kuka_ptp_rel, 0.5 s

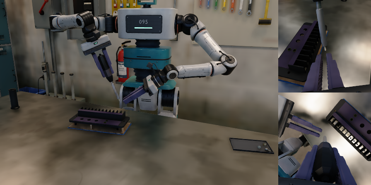R joints 92 40 -87 99 -69 86 25, 422 -106 250, -20 28 -94, 52 -78 -35, 33. L joints 33 44 -66 115 -113 35 -15, 387 -26 107, 20 -81 -56, -94 -32 12, 11. Torso joints 400. Base. Camera 1460 332 495, -92 -25 -29, -26 97 0

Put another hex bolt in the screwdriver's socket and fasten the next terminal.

R: PTP_REL {A1 8.45, A2 -2.93, A3 -6.57, A4 2.20, A5 -5.96, A6 2.00, A7 26.52}
R: GRIP(0.0)
L: PTP_REL {A1 4.76, A2 12.69, A3 2.19, A4 0.22, A5 16.24, A6 6.73, A7 -5.93}
SET_torso({t1 -4.1})
